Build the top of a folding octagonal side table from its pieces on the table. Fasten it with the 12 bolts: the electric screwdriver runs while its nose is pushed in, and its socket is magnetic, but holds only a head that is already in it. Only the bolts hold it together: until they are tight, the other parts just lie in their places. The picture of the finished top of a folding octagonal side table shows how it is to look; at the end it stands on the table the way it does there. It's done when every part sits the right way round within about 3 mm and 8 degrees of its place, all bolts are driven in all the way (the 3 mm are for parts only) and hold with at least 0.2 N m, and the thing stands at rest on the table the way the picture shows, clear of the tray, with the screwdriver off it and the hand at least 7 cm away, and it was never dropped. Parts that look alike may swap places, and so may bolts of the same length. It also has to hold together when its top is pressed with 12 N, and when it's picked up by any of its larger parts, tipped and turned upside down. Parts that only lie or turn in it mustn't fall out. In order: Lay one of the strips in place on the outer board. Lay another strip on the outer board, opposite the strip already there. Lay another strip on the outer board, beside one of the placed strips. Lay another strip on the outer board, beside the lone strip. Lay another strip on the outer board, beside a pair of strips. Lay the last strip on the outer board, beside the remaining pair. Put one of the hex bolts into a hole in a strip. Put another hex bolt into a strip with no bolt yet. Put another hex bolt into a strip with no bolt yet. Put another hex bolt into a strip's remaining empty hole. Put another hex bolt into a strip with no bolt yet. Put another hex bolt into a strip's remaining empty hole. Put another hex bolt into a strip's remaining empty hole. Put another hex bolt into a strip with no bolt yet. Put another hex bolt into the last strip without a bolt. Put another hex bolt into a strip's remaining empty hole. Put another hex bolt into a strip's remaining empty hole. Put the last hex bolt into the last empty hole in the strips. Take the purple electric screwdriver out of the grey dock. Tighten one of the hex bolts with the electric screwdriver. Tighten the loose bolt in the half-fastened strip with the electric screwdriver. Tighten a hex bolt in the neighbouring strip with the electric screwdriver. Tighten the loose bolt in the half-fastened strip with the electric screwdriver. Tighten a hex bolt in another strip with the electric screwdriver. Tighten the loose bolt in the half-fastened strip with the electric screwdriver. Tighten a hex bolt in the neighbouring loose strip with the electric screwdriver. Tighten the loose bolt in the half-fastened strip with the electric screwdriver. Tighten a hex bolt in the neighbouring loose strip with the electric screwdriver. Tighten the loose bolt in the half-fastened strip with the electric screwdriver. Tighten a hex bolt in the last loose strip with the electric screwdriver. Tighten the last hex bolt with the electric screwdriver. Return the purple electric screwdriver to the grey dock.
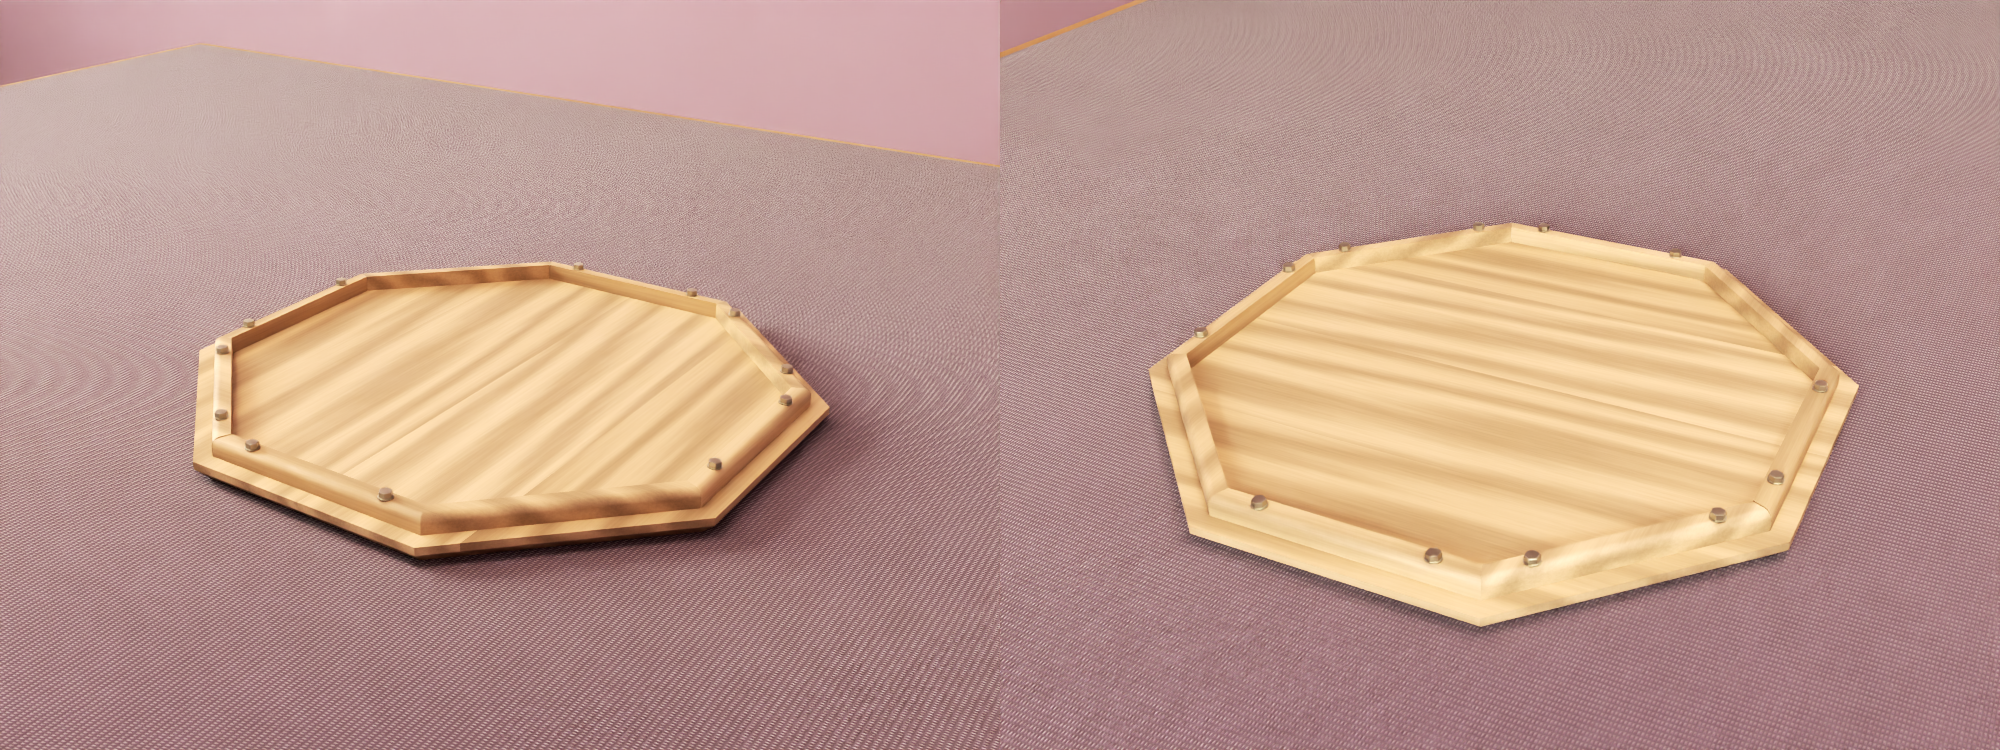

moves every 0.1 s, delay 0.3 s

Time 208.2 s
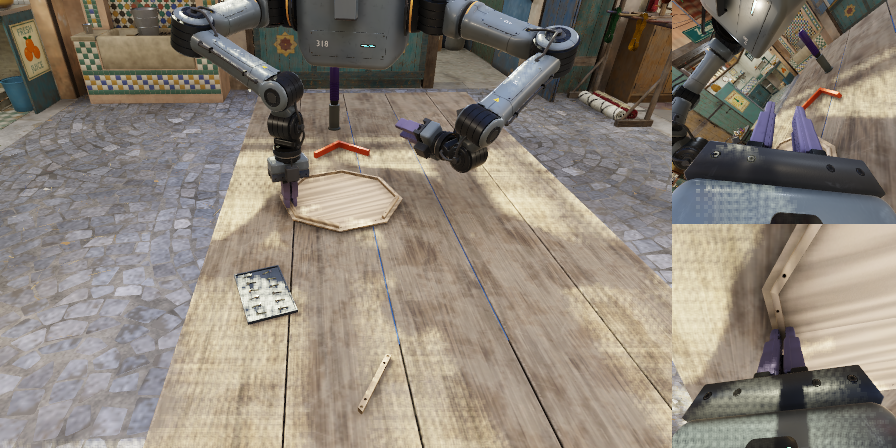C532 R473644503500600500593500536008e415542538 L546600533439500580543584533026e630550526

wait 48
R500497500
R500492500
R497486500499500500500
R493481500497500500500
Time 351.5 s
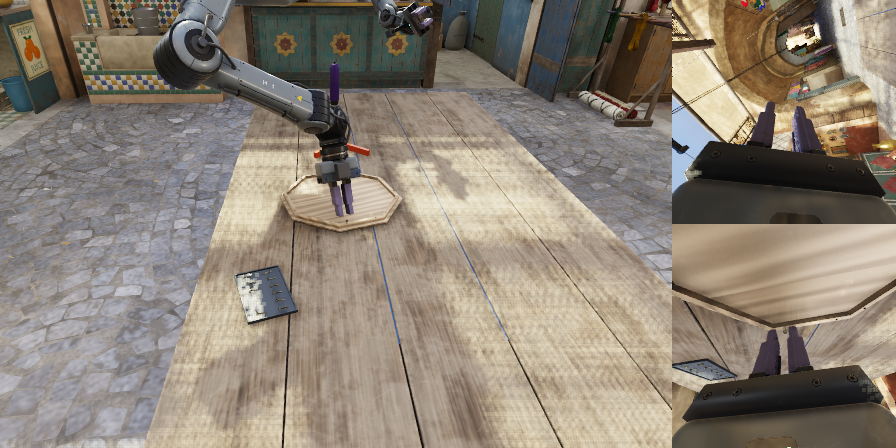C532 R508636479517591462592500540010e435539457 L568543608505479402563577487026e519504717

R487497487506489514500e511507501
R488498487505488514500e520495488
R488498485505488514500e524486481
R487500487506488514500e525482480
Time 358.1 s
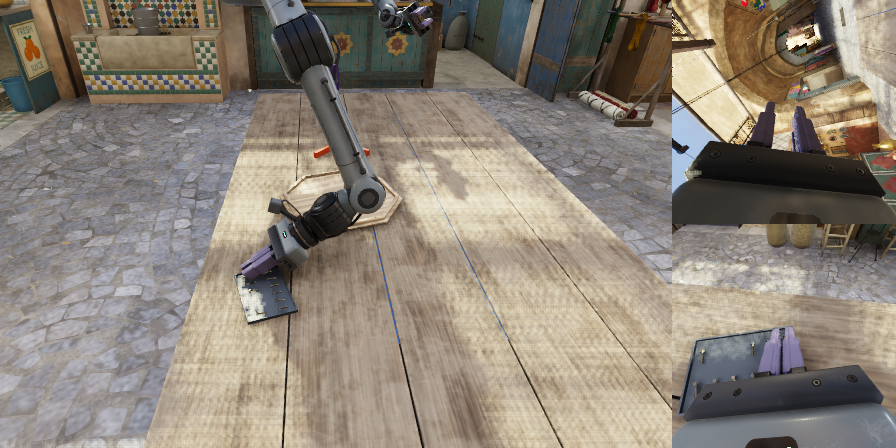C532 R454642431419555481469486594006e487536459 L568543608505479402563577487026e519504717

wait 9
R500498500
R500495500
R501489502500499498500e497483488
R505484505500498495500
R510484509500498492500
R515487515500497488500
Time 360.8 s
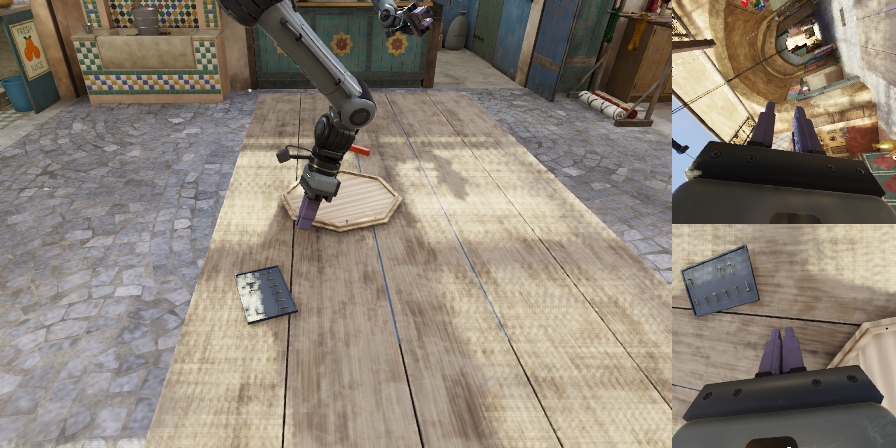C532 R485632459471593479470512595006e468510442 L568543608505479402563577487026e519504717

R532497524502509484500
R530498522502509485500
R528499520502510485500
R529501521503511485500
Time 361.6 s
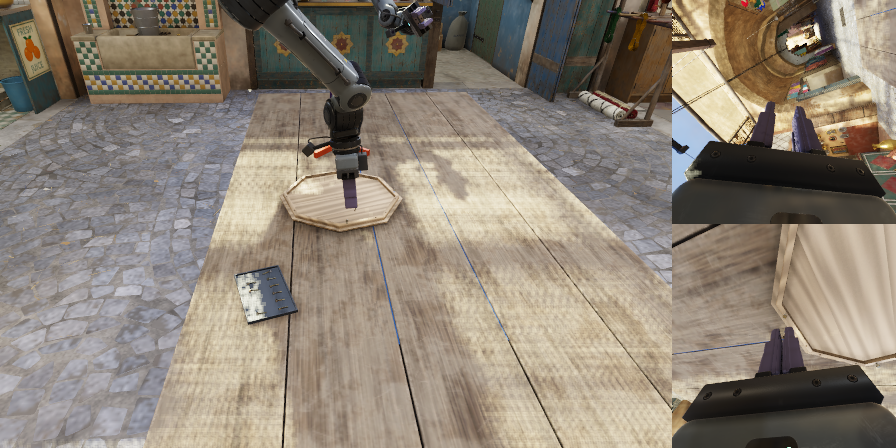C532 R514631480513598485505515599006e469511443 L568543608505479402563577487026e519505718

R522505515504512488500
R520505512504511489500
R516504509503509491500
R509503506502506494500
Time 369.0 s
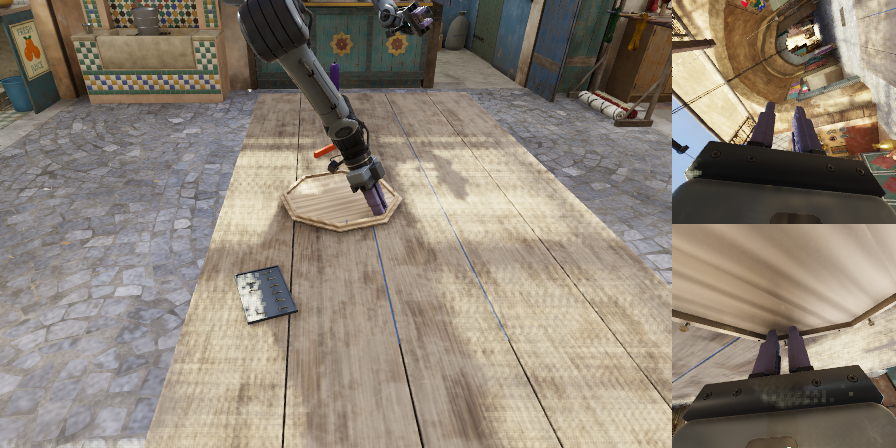C532 R532642493542589485540496591016e476525449 L568543608505479402563577487026e519504717

R488488489504493509500
R483491485504492512500
R481494483504491514500
R480497483504490515500
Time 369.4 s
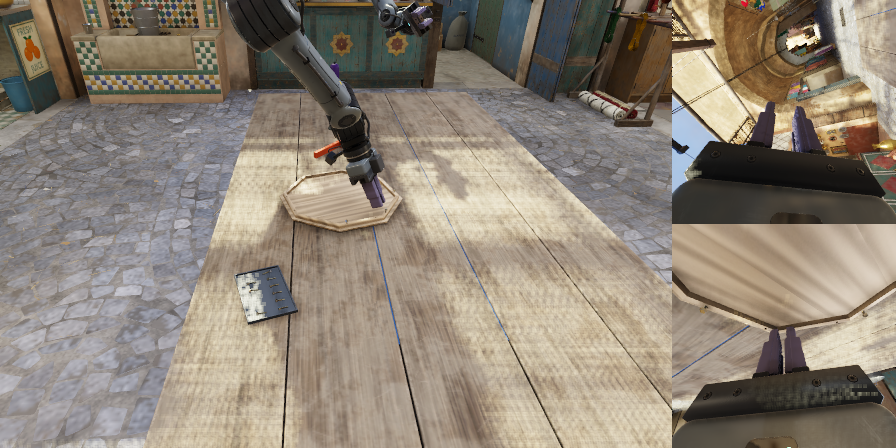C532 R530636491537592490536496593010e473520446 L568543608505479402563577487026e519504717

R480497482503491516500
R480498482503491516500
R480499483503490515500
R479500483502490515500e509496501
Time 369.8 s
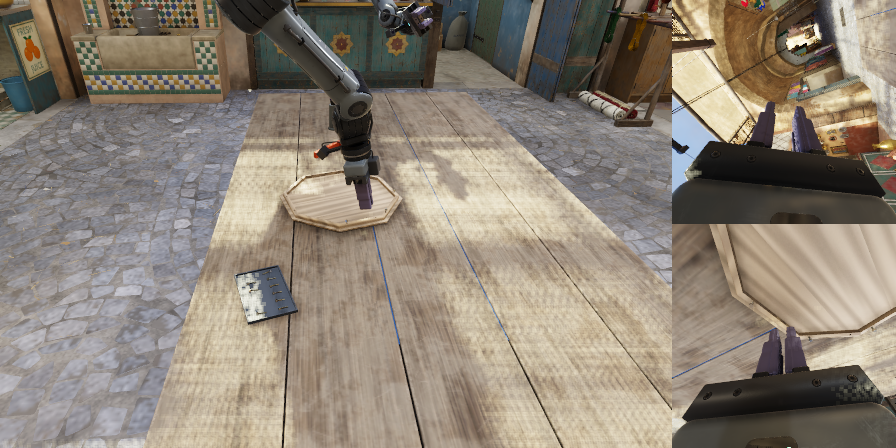C532 R520633484517598499523497597010e469513443 L568543608505479402563577487026e519504717

R479501482501491516500
R481501482500491515500
R480502482500490515500
R479502482499490516500
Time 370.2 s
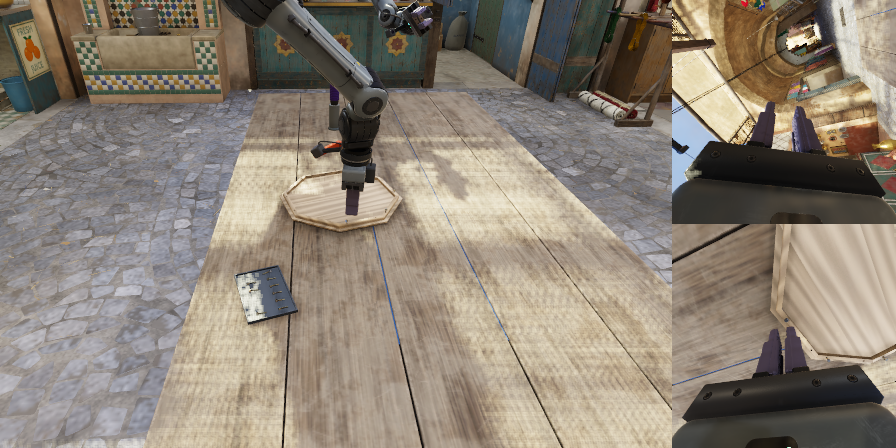C532 R511633476494600504509497600010e470510443 L568543608505479402563577487026e519504717

R481501482499491516500
R481501482498491515500
R479501480498490515500
R479501479497490515500
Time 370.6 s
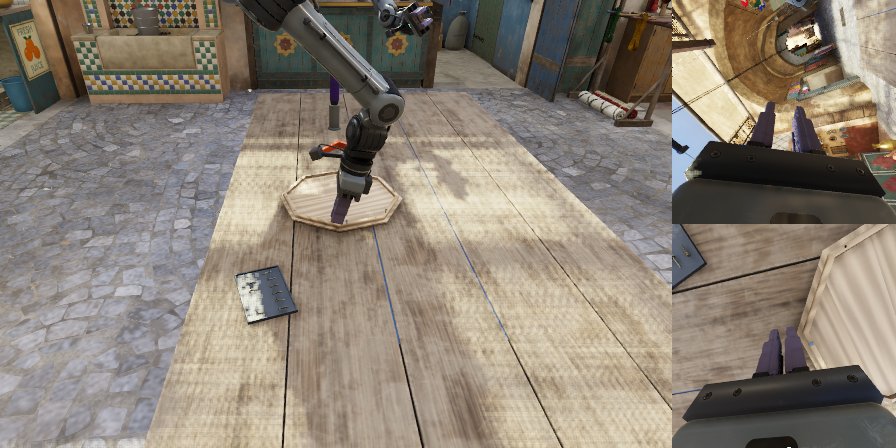C532 R501634468470595501495498600010e476512444 L568543608505479402563577487026e519504717

R481501479497491515500
R481502480496491515500
R481504480496490515500e524512515
R481506480495490514500e527511518
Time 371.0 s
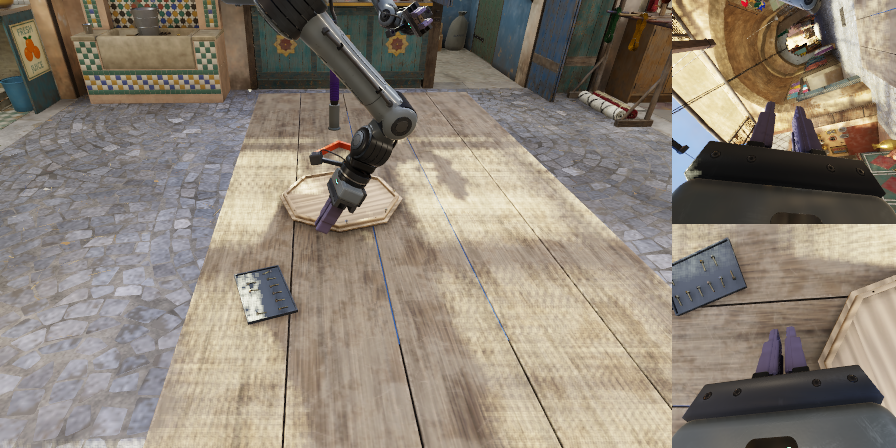C532 R492634459450586492481498598010e483515448 L568543608505479402563577487026e519504717

R483506479494490514500
R483506479494491514500
R483508481495491512500
R487506485496493509500
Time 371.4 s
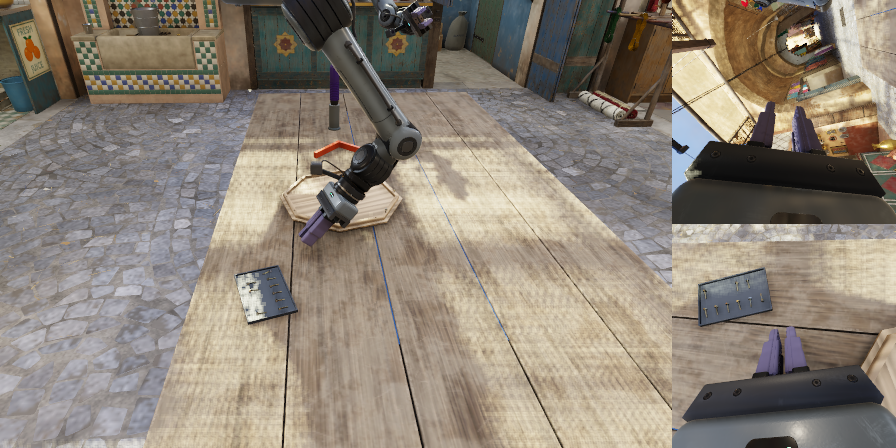C532 R483635449434572478467499594010e494521454 L568543608505479402563577487026e519504717

R492504491496496506500
R497503495498497503500
R498502497
R498500498499500501500
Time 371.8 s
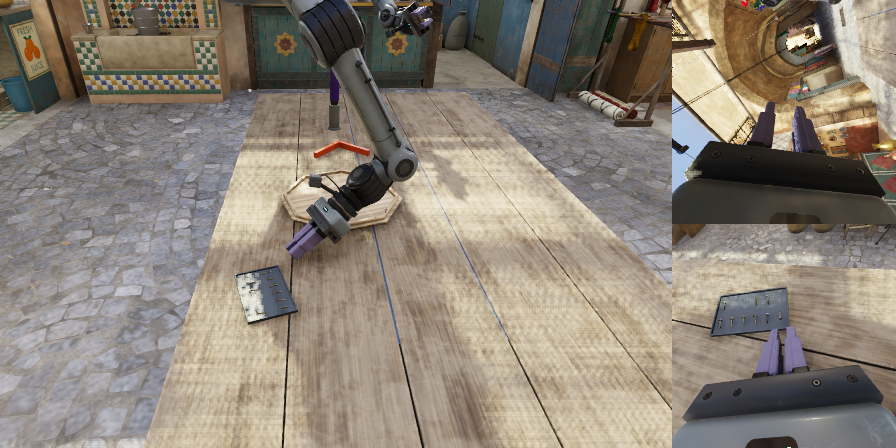C532 R476638441426558465457499590010e500530463 L568543608505479402563577487026e519504717

hold
R501500501500500500500
hold
hold
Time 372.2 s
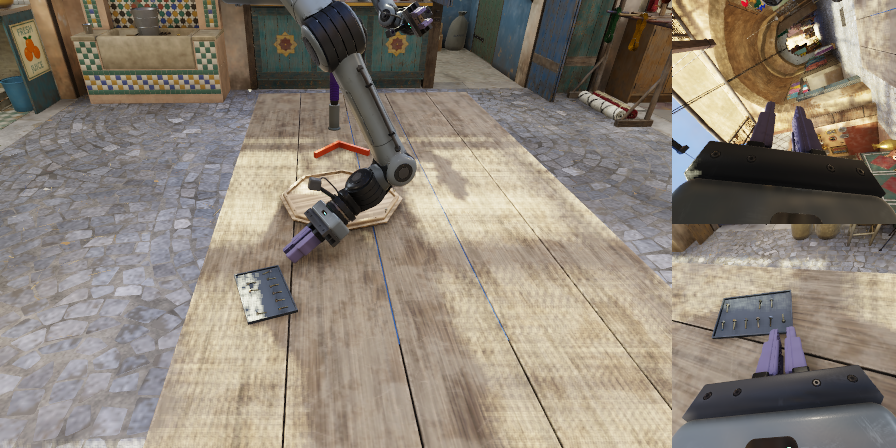C532 R476638440425555463455499589010e500532465 L568543608505479402563577487026e519504717

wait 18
R496501498501500500500
R491501495503499501500
R485501491504499502500
R481502489505500503500
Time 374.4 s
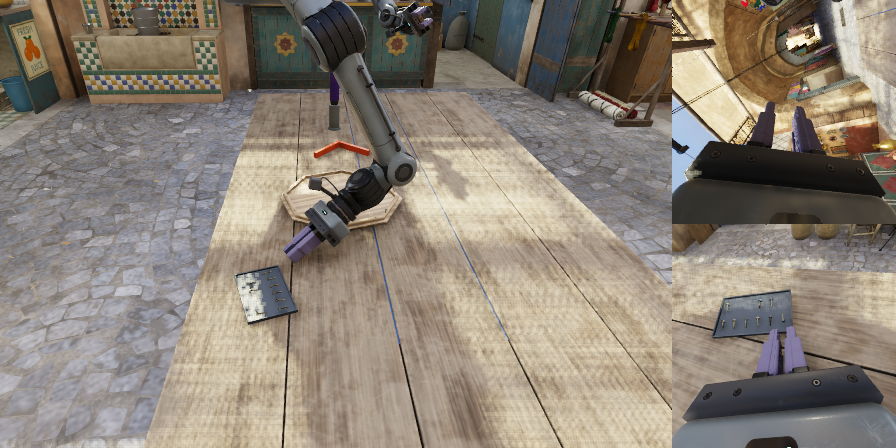C532 R476638440425556463455499589010e500532465 L568543608505479402563577487026e519504717

R480503489506500503500
R481503490505499502500
R487504494503499501500
R494505498
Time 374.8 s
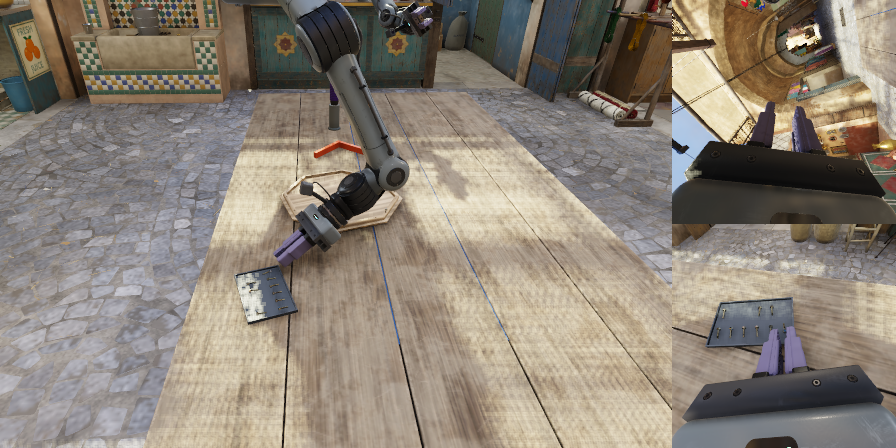C532 R470639437424555466455492589010e497532463 L568543608505479402563577487026e519504717

R499506500501500500500
R500505500
hold
R500501500
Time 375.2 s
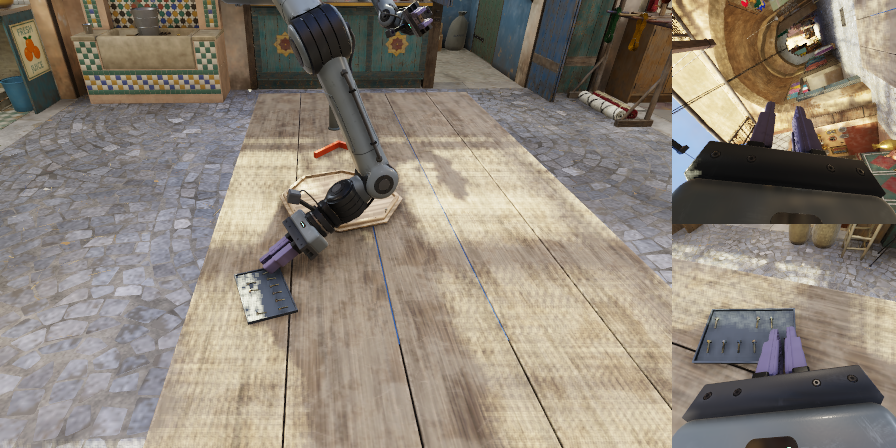C532 R464641434423555468454487588010e494533462 L568543608505479402563577487026e519504717

R500500500500500500490
hold
hold
hold
hold
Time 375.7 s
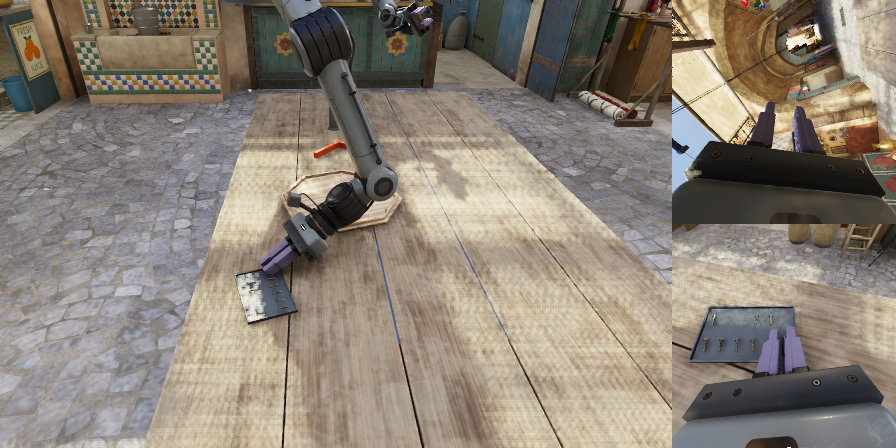C532 R464642434423556469454486588010e495534462 L568543608505479402563577487026e519504717

R500501500
hold
hold
R500501500500500500500
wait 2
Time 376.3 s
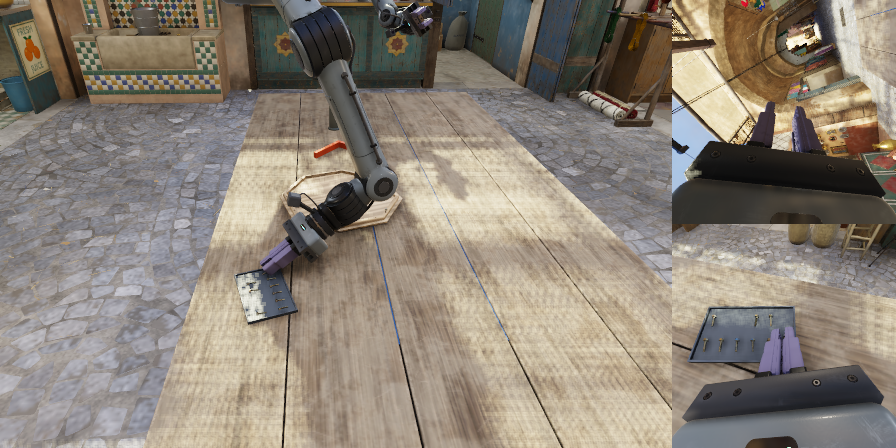C532 R464642434423555468454486588006e495534463 L568543608505479402563577487026e519504717

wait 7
R500500500
R500496500
R502491502500500499500
R506484507501501497500e499479485
R511480515502501494500
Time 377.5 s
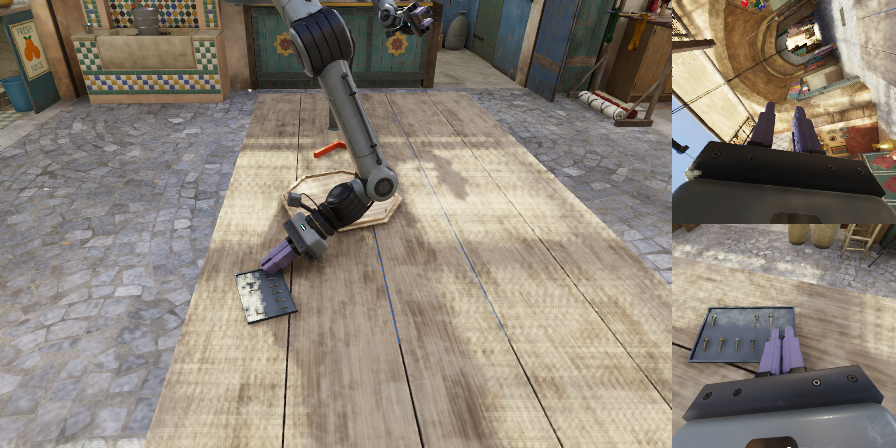C532 R464642434423555468454486588006e495534463 L568543608505479402563577487026e519504717

R517479525504502491500
R521480534506503488500
R525483540506503485500
R527486543506503484500
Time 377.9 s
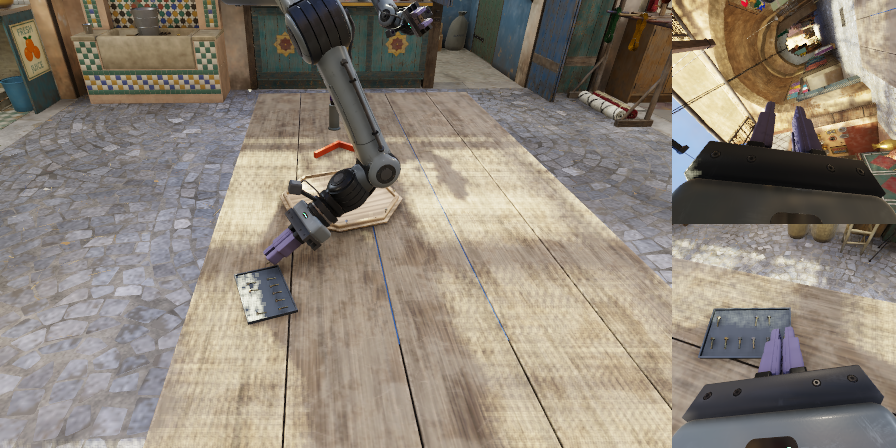C532 R467636438426560470454488588006e493526456 L568543608505479402563577487026e519504717

R528490544507503484500
R529494544507503484500e491487493
R529498544507503483500
R530501544507503483500
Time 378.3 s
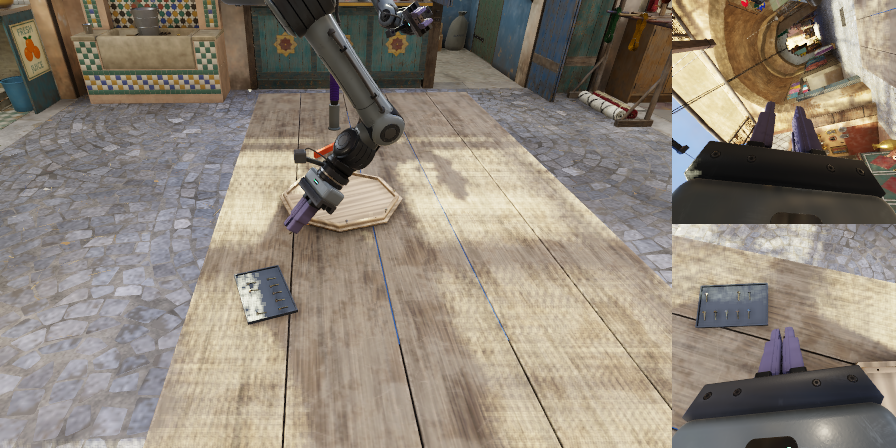C532 R478628455440577478455490589006e486514448 L568543608505479402563577487026e519504717

R528501545507503483500
R527500546507503483500
R527499545507503483500e500500500
R529500544507503483500
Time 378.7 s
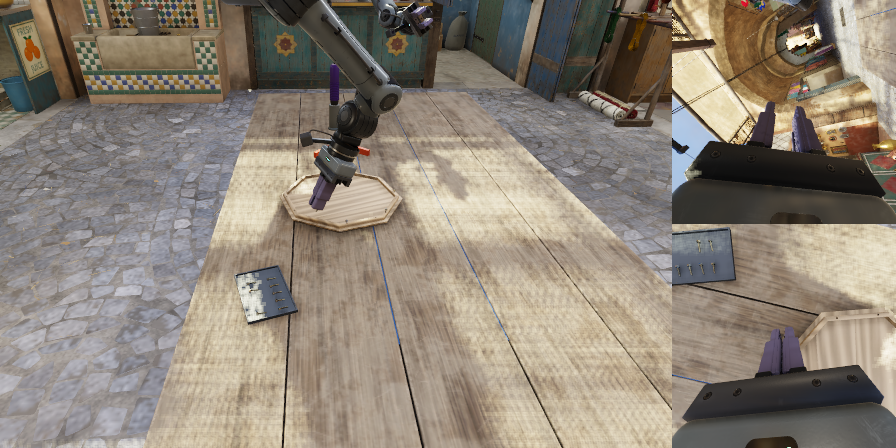C532 R491627474461592489456493590006e482510446 L568543608505479402563577487026e519504717

R530500544507502483500
R529501545507502483500
R529503545507503483500
R529505544507503483500e509513508
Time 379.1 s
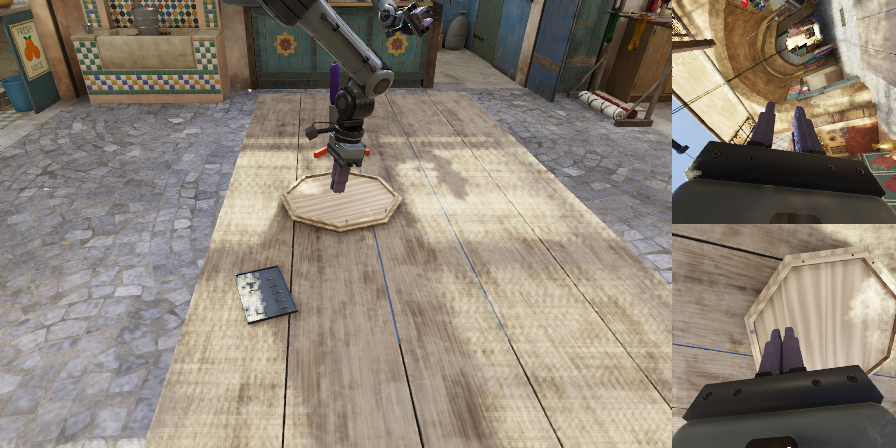C532 R505627495486599500459495591006e482510446 L568543608505479402563577487026e519505718

R531508544507503483500
R531511542506502483500
R528514540506502484500
R523514534506502486500
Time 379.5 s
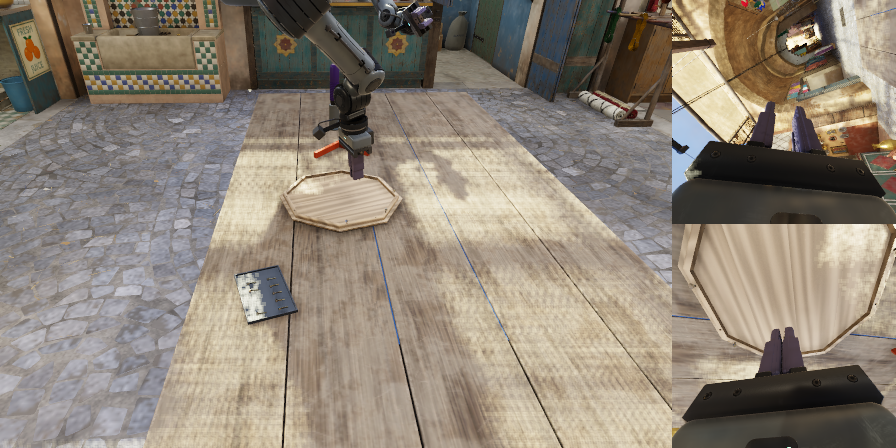C532 R518628515512599510461496592006e486516448 L568543608505479402563577487026e519505718

R516511523504501490500e506517512
R509508513502501494500
R505505506
R502502503500500499500
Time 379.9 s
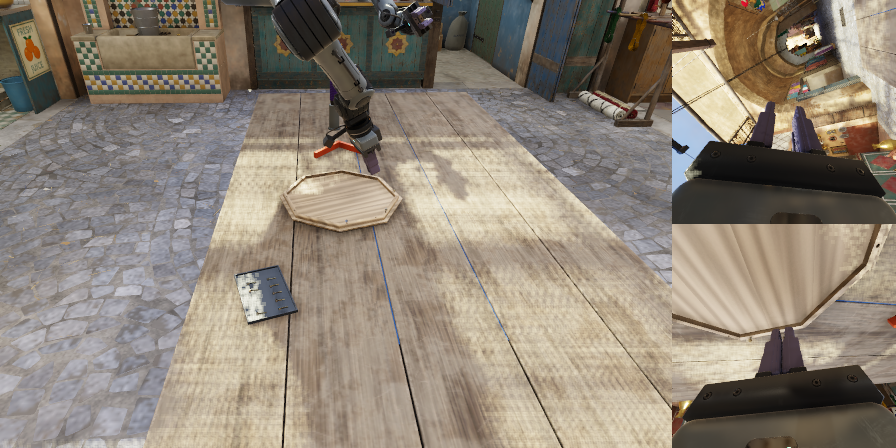C532 R531633533535592518464496593006e489526454 L568543608505479402563577487026e519505717

hold
hold
hold
hold
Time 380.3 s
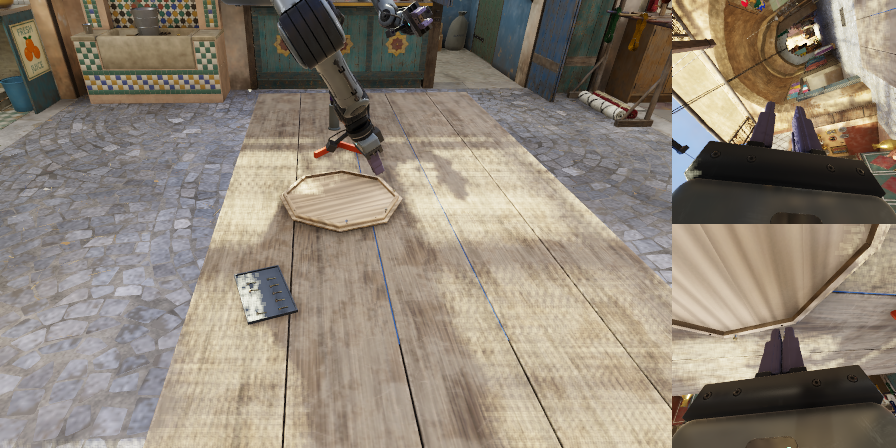C532 R534635537540589519464496593006e491529457 L568543608505479402563577487026e519504717

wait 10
R499502499
R499504499
R499505499
R499505500
R500505500
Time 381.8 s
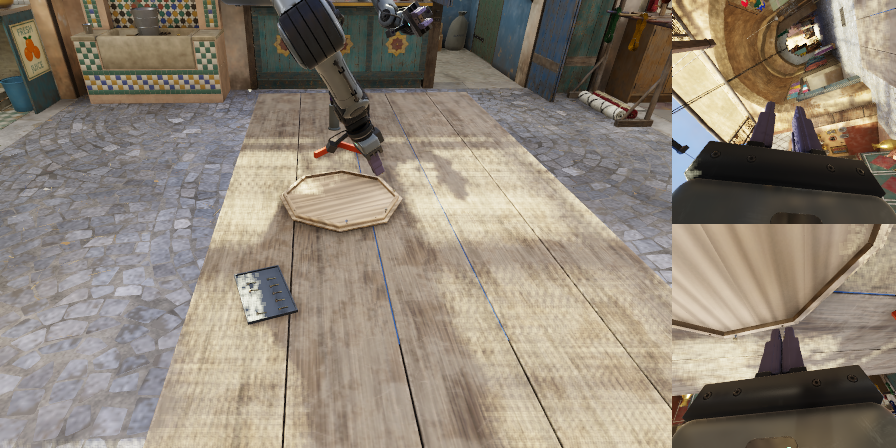C532 R534635537540589519464496593006e491529457 L568543608505479402563577487026e519504717

R500506500
R500506500
R499505500
R500503500
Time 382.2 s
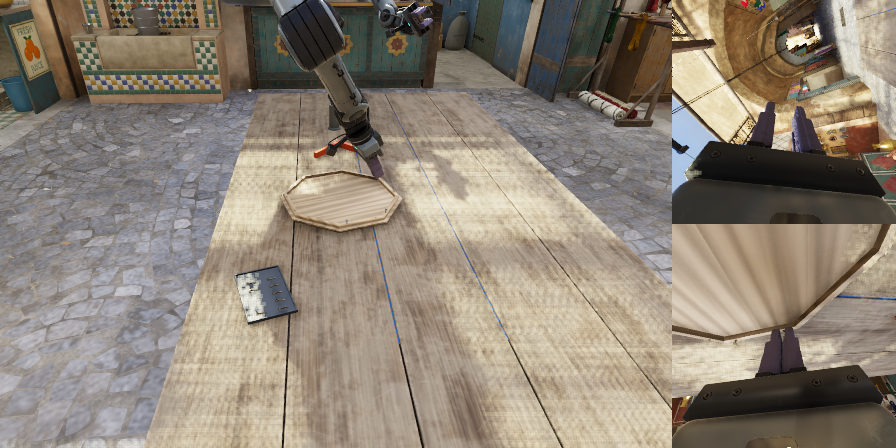C532 R534638537540589519464496593006e491530457 L568543608505479402563577487026e519504717

R500502500
hold
R500501500
R500501499
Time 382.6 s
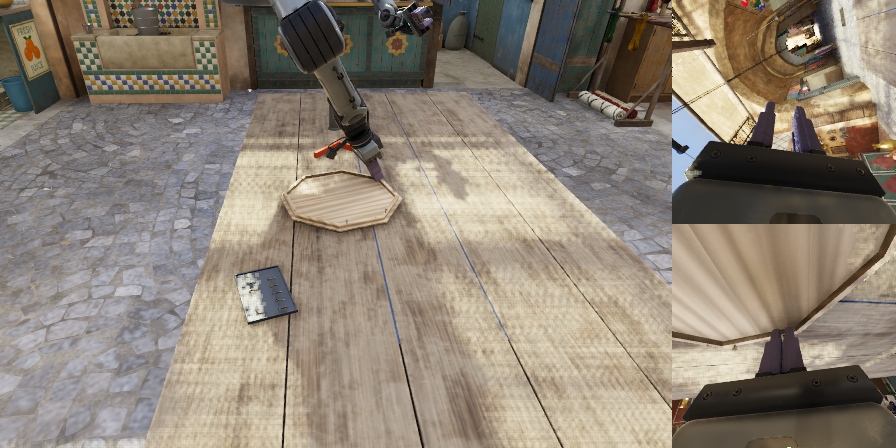C532 R534639537540589519464496593006e491531458 L568543608505479402563577487026e519504717

R500501499
hold
R500501500
R500502500
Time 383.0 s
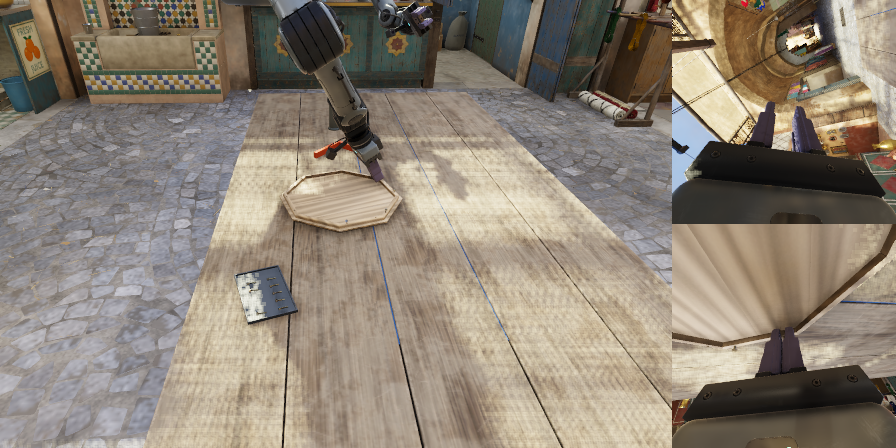C532 R534640536540589519464496593006e491532458 L568543608505479402563577487026e519504717

hold
R500500500
hold
hold
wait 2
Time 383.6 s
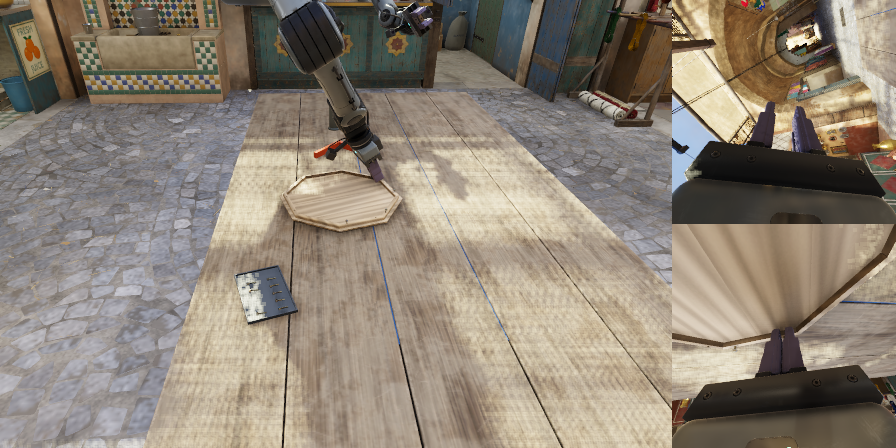C532 R534640536541589519464496593006e491532458 L568543608505479402563577487026e519504717

hold
hold
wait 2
R500501500
hold
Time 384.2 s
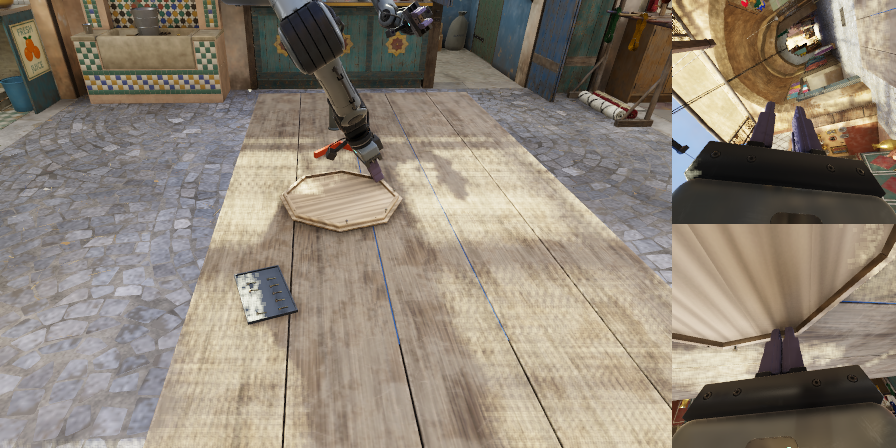C532 R534640536540589519464496593006e491532458 L568543608505479402563577487026e519504717

hold
hold
R500501501
hold
R499501500
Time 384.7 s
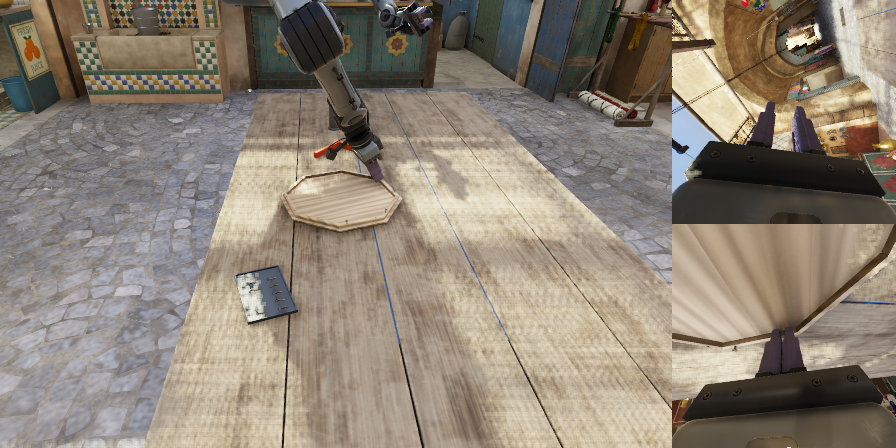C532 R534640536541589519464496593006e491532458 L568543608505479402563577487026e519504717

hold
R500500499
R501500500
hold
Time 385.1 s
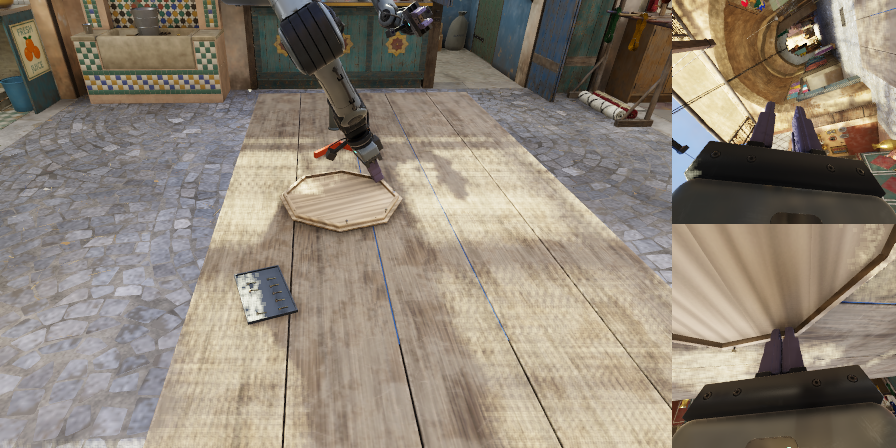C532 R534640537540589519464496593006e491532459 L568543608505479402563577487026e519504717

hold
hold
hold
R500500500
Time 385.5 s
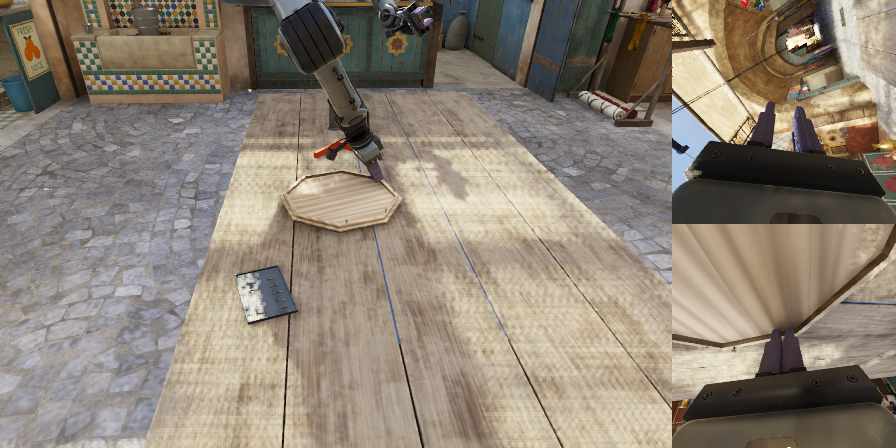C532 R534640537540589519464496593006e491532459 L568543608505479402563577487026e519504717

R500501500
hold
R499501500
R500501500
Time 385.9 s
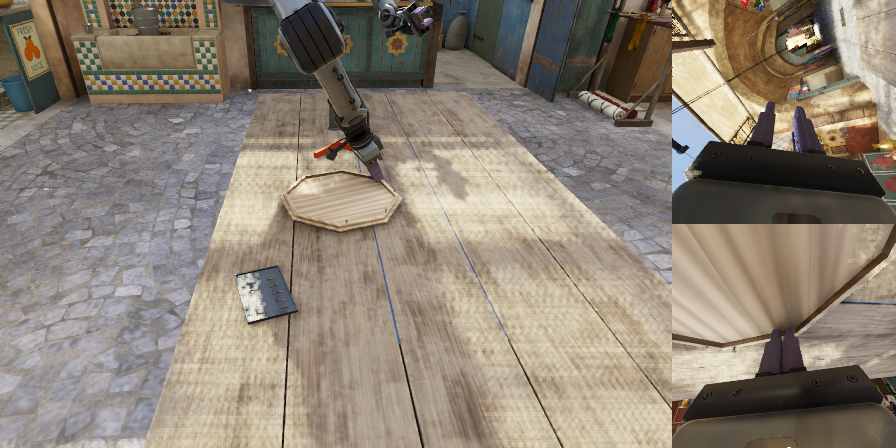C532 R534640537540589519464496593006e491532459 L568543608505479402563577487026e519504717

R500502500
R500503500
R500503500
R500503500500500500514
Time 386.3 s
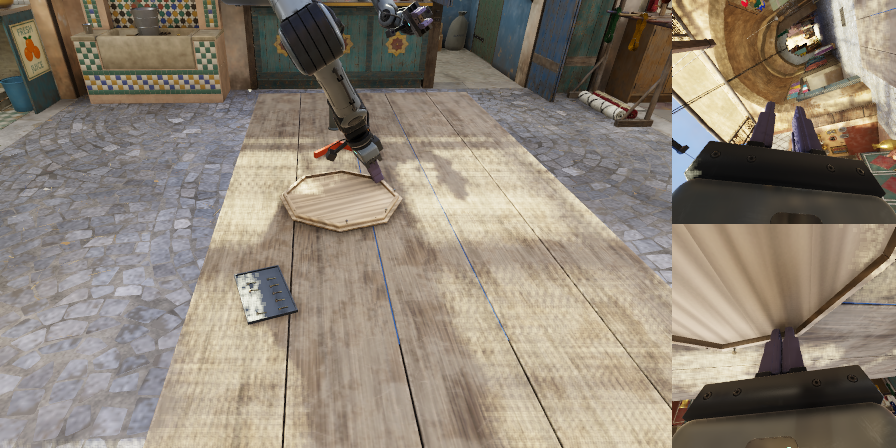C532 R534641537540589519464496593006e491532459 L568543608505479402563577487026e519504717

R500502500500500500510
hold
hold
hold
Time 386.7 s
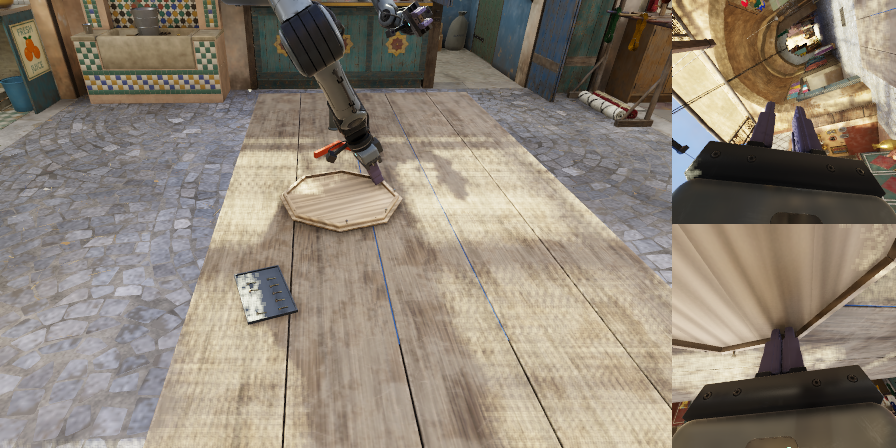C532 R534642537540589519464496593006e491533459 L568543608505479402563577487026e519504717

hold
hold
hold
hold
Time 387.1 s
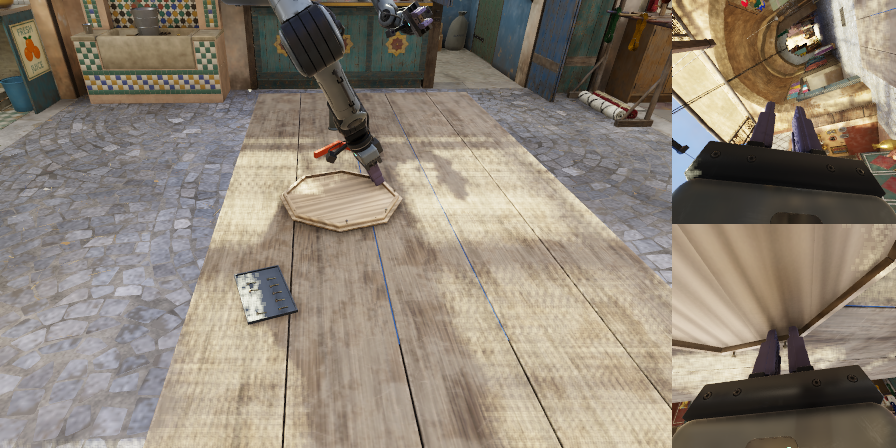C532 R534642537540589519464496593016e491533459 L568543608505479402563577487026e519504717

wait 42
R500498500
R500493500
R500489500
R500487500
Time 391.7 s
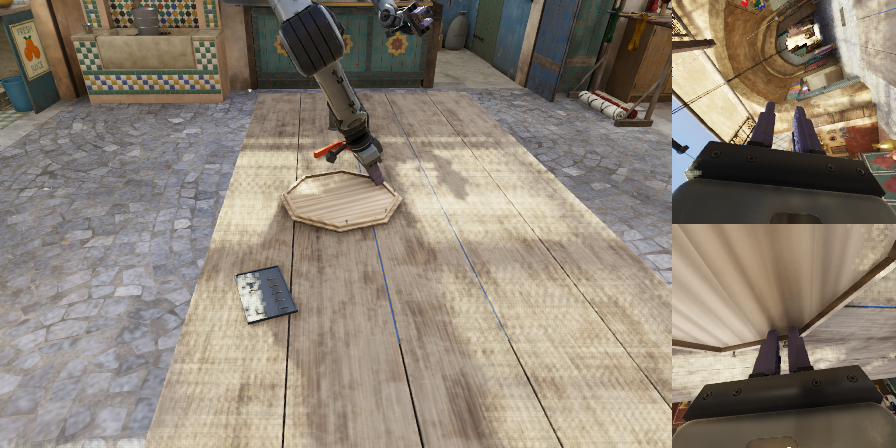C532 R534642537540589519464496593016e491533459 L568543608505479402563577487026e519504717

R500488500
hold
hold
hold
